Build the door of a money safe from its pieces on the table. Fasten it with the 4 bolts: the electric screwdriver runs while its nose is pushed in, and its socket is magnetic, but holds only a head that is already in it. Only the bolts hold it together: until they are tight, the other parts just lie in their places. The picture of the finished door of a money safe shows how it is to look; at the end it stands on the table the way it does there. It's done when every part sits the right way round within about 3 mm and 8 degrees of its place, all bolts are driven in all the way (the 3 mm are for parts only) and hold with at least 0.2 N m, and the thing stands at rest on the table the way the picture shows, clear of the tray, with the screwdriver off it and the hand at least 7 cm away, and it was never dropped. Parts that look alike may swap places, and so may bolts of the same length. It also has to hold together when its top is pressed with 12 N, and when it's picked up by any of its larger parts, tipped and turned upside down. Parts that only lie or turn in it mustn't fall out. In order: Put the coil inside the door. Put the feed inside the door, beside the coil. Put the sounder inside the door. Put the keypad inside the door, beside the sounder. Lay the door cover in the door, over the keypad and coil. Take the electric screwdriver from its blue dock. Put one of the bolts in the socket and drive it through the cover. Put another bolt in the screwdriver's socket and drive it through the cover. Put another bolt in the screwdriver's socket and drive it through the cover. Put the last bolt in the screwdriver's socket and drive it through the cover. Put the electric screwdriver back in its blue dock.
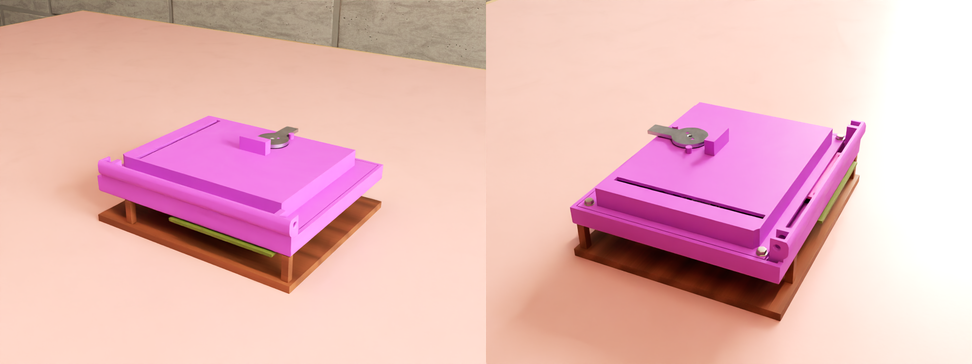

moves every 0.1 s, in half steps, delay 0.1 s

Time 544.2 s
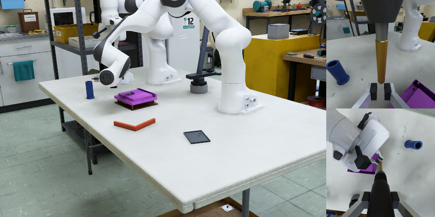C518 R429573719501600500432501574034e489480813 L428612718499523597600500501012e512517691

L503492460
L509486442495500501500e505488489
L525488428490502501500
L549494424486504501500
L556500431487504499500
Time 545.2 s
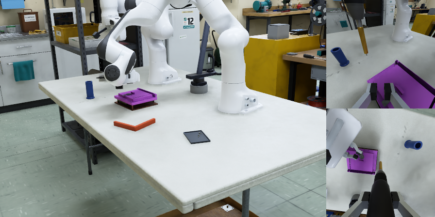C518 R429573719501600500432501574034e489480813 L439610698500533594600500500012e516507678

Le504488451
Le505490454
Le505492454
Le504494455
L501500498e504496455
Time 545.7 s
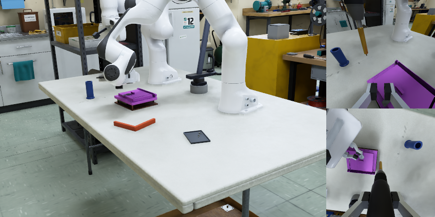C518 R429573719501600500432501574034e489480813 L439610698501533594600500499012e517504665

Le505498456
R501494498 L511500486496500500503e513492456
R504484493 L542502458488504500500
R512482477 L566502430481504500500
R526496453 L578504421478506501500
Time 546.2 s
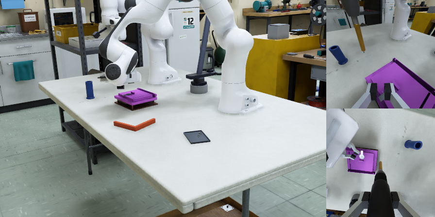C518 R429572718501600500432501574034e490480813 L443610694502537593600500498013e521502655

R540516431 L578506421476506502495
R550528414 L579506424474506501500
R553530406 L579504424474506501500
R556530405 L577506423474508501500
R555530407 L576506422471508501500
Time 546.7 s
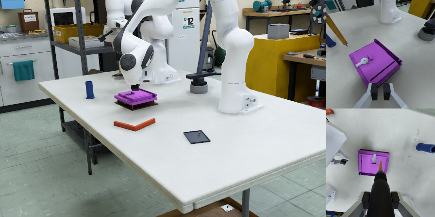C518 R440575700501600501433500574034e481481803 L463612673504556583600501494010e535491654

R556532408 L575506419471508501500
R550536418 L574506416471508501500
R538544441 L573508415471508501500
R521546466 L567506412470508503500
R507534485 L565506409470508503500
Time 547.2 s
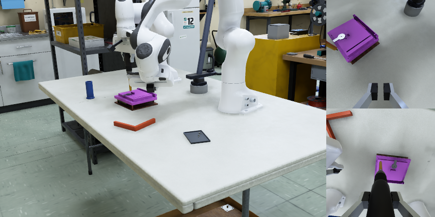C518 R453587678501600501432500574034e468489785 L485613650508576564599501487010e552484654

R499518497 L561504404470508503500
R499508502 L558504402472506504500
R499506502 L555504402472506504500
L555504402472506504500
L553504401472506504500
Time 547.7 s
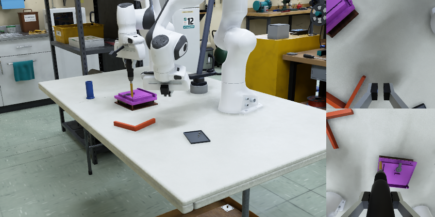C518 R454591676501600500432501574034e467490784 L499614627508589545598501482010e560482653

L553506398472506504500
L551506400474506505500
L553506401475506506500
L552506403476506504500
L552506403476504504500
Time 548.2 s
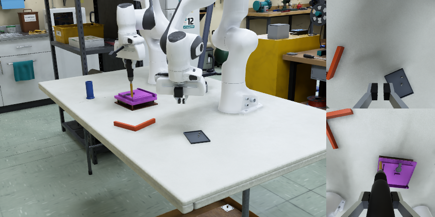C518 R454591677501600500432501574034e467490784 L513615601504597522597501476010e565481651

L549516408478504505500
L543542418479504504500
L533564438482502503500
L522568464486502503500
L510558483490502501500
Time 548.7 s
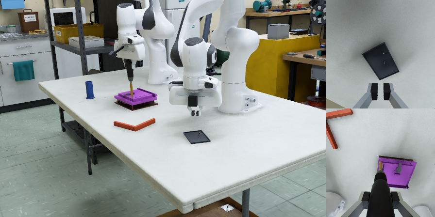C518 R454591677501600500432500574034e467490784 L524623579501600505596501472010e558485642

L503542495
L503524499497498501500
L502512501
L501508503
hold
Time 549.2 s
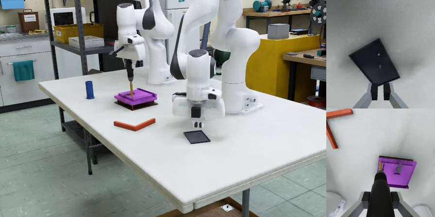C518 R454591677501600500432500574034e467490784 L526633577500600500596501471010e551489635

hold
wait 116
R498502499
R497506498
R498510499
R500510500
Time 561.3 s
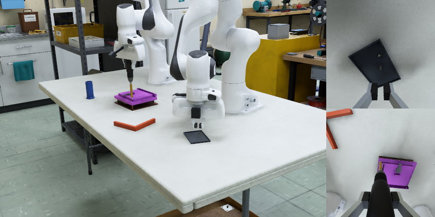C518 R453592676501600500432500574034e466490784 L526633577500600500596500471010e550489635

R500510500
R499508502
R500506500
R500504500
R502504501
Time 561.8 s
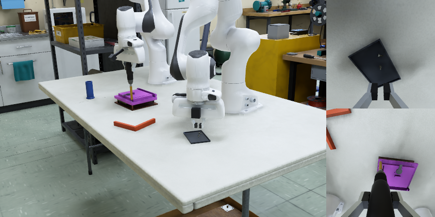C518 R453594676501600500432500574034e465491783 L526633577500600500596500471010e550489635

R503504502
hold
R502500501
R499500502
hold
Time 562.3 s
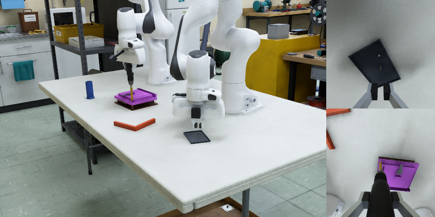C518 R453596677501600500432500574034e465491782 L526633577500600500596500471010e550489635

R497500501
R498500499
hold
R499500497
R501498498
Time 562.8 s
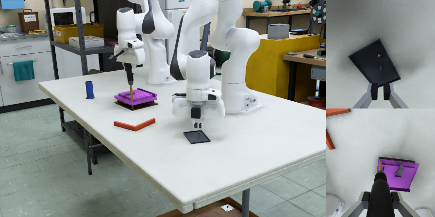C518 R453596677501600500432501574034e465491782 L526633577500600500596500471010e550489635

R503498499
R502500501
R500502500
R499504502
R497506501
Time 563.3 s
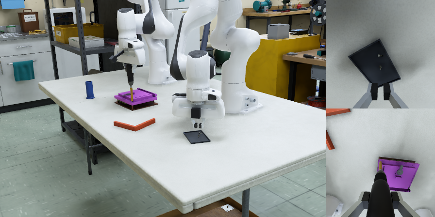C518 R453596677501600500432500574034e465491782 L526633577500600500596500471010e550489635

hold
hold
hold
hold
hold
